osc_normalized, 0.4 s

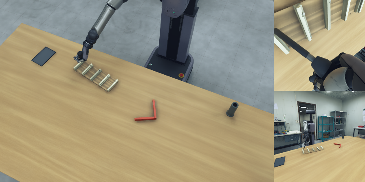R 687 -423 131, 48 -79 -39, 59 62 -52, 0, tips 11 39 100, 19 36 103, 4 29 97, -9 34 66. Base. Camera 1545 417 1552, -48 -23 -85, -42 91 -1

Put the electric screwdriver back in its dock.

[0.018, 0.010, 0.034, 0.000, 0.000, 0.000, 1.00, 0.000, 0.000, 0.000, 0.000, 0.000, 0.000, 0.000, 0.000, 0.000, 0.000, 0.000, 0.000, 0.000, 0.000, 0.000]
